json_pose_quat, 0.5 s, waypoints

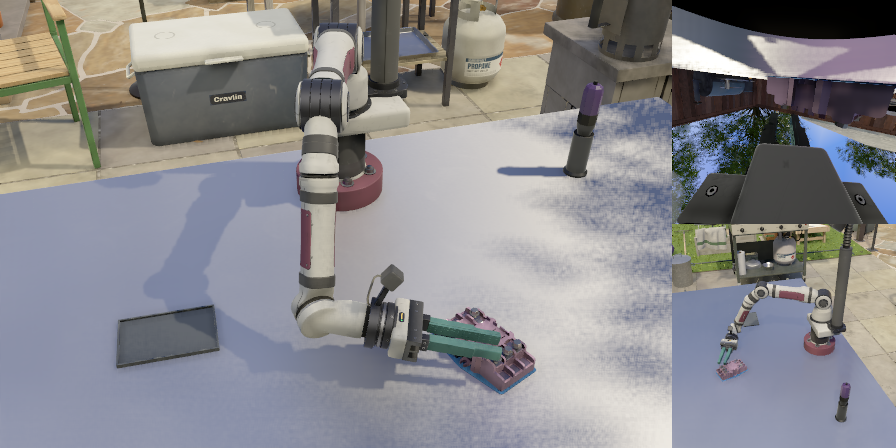R 522 69 60, 39 91 -13, -92 39 -1, 17. Camera 1089 -298 744, -78 21 -59, 27 96 -1
{"arm": {"position": [0.522, 0.069, 0.060], "rotation": [0.553, -0.417, 0.626, 0.359], "gripper": 0.017}}

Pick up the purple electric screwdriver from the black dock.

{"arm": {"position": [0.489, 0.100, 0.091], "rotation": [0.475, -0.478, 0.608, 0.420], "gripper": 0.057}}
